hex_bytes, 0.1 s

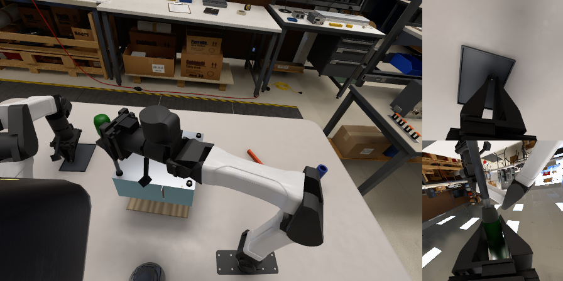R -219 402 368, -92 9 39, -39 2 -92, 29. L -483 718 536, 0 100 0, -99 0 -14, 14. Camera 1497, 9 71 70, 99 -12 0

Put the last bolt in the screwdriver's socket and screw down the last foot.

800800800800800800BEB7FE802810800800800CE2
